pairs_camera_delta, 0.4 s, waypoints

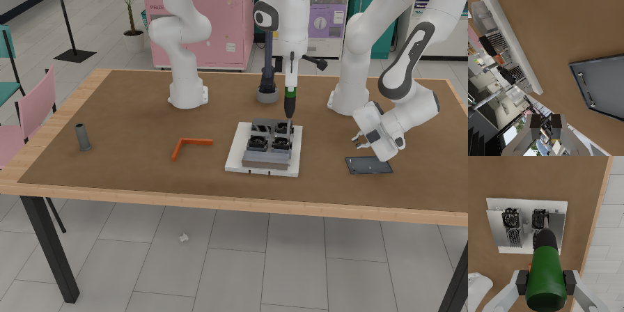R 184 -233 1373, 4 81 59, -13 59 -80, 37. L 432 -48 1493, -76 46 46, 54 84 5, 11. Camera 939, -3 -81 -59

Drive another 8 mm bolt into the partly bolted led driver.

R: position x=+0 y=-1 z=-1 rotation rx=+0.0 ry=-0.1 rz=+0.0 grip=-37 | L: position x=+8 y=+6 z=-4 rotation rx=-18.8 ry=+17.5 rz=+5.5
